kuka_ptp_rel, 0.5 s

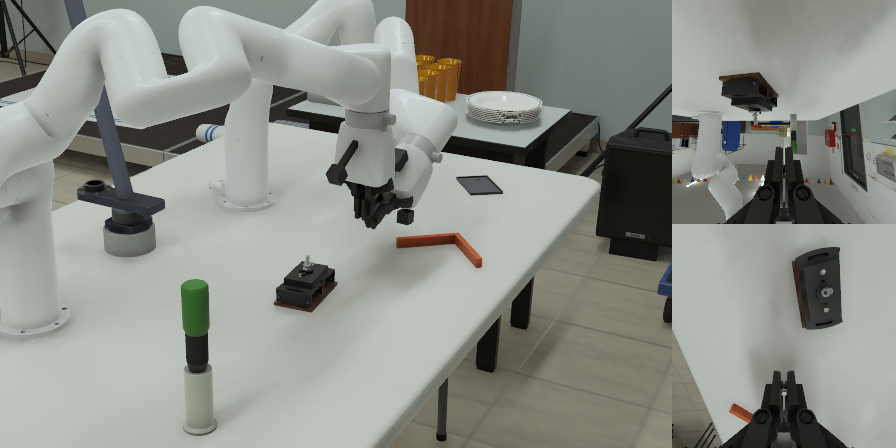R joints 176 -43 -115 94 -41 70 164, 473 74 159, 0 1 -100, -100 9 0, 6. L joints 109 -66 -101 136 -4 31 88, 477 112 129, -8 -88 -47, 100 -9 0, 2. Camera 1199 -1410 786, -43 82 -37, 88 47 2

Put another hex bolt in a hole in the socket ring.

R: GRIP(0.0)
L: GRIP(30.0)
